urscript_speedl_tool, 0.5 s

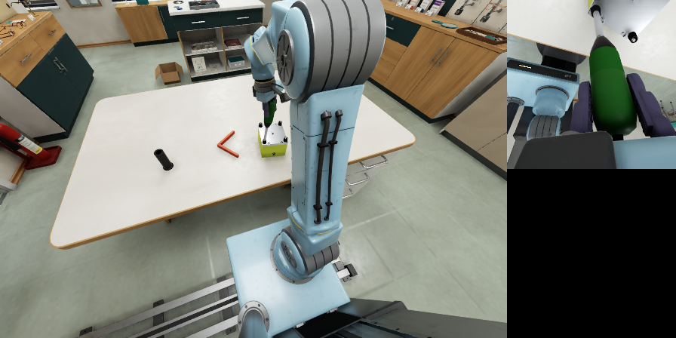R 50 380 517, 14 98 -11, 63 0 78, 36. Base. Camera 1407, 0 81 58, 100 0 0

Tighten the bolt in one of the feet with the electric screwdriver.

speedl(in_tool([0.000, -0.001, 0.002, 0.00, 0.00, 0.00]), a=5)
rq_move(255)
set_base([0.000, 0.000, 0.000])
